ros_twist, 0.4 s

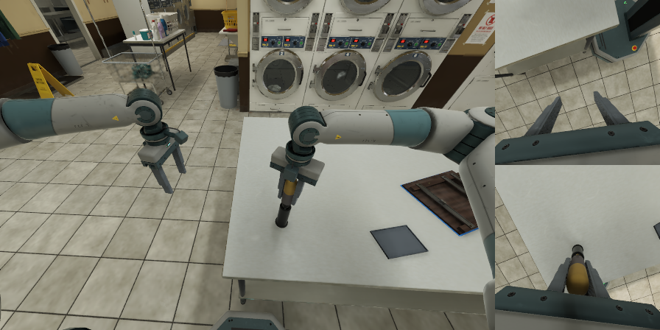R 487 -105 162, 0 0 -100, -50 -87 0, 35. L 528 269 176, 0 0 -100, -98 18 0, 80. Base. Camera 138 5 636, 72 4 -70, 5 -100 0

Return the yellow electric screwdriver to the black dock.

right_twist: {linear: {x: -0.003, y: -0.003, z: -0.020}, angular: {x: 0.00, y: 0.00, z: 0.00}}
right_gripper: {position: 0.025}
left_twist: {linear: {x: 0.000, y: 0.000, z: 0.000}, angular: {x: 0.00, y: 0.00, z: 0.00}}
left_gripper: {position: 0.080}
cmd_vel: {linear: {x: 0.000, y: 0.000}, angular: {z: 0.000}}
